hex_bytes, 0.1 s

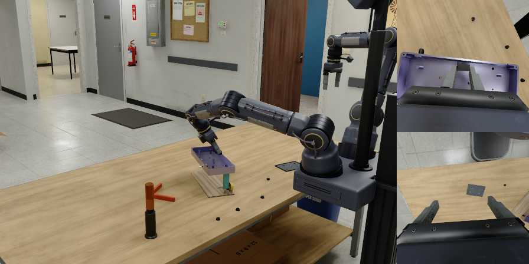R 685 335 1999, -1 100 0, -73 -1 -69, 110. L 98 621 1803, 49 86 13, 30 -3 -95, 28. Base. Camera 793, 0 28 96, 100 -1 0

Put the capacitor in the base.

8008008008008008000007C87FE85380C80180DC6D800800800
